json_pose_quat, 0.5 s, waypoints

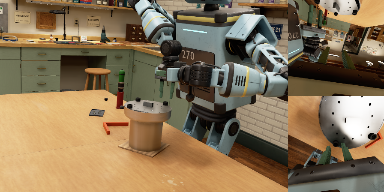R 284 61 231, 0 0 -100, 71 -70 0, 34. L 406 201 360, -1 -99 -14, 100 -1 0, 41. Base. Camera 1149 1226 572, -53 -82 -24, -85 52 8
{"right": {"position": [0.284, 0.061, 0.231], "rotation": [0.001, 0.923, 0.386, 0.002], "gripper": 0.034}, "left": {"position": [0.406, 0.201, 0.360], "rotation": [0.462, 0.534, 0.533, -0.467], "gripper": 0.041}, "base": [0.000, 0.000, 0.000]}

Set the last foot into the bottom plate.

{"right": {"position": [0.315, -0.010, 0.250], "rotation": [-0.031, 0.941, 0.336, 0.008]}}
